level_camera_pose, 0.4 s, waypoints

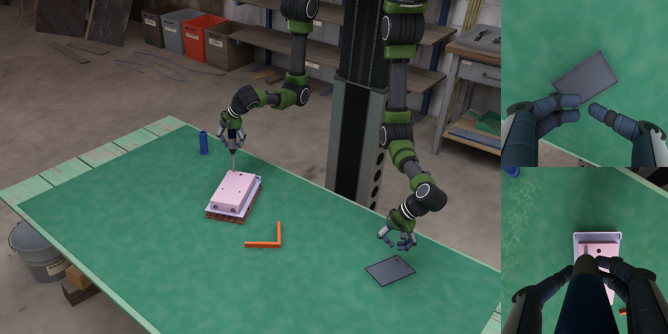R -90 1013 1708, -1 100 4, 98 2 -22, 25, tips 0 -21 143, 12 23 145, -12 21 145. L 472 1121 1206, -1 100 0, -97 0 22, 9, tips 0 13 130, 12 -13 130, -12 -12 130. Base. Camera 1231, -1 55 84, 100 1 0
R478753677499600504598502478025t500500500i500500500m500500500 L618780552499600500403500522009t500500500i500500500m500500500 B500500500

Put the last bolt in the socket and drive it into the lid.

R478756677500600504598501478011t500518493i500485496m500486496 L618780551500600500403500522009
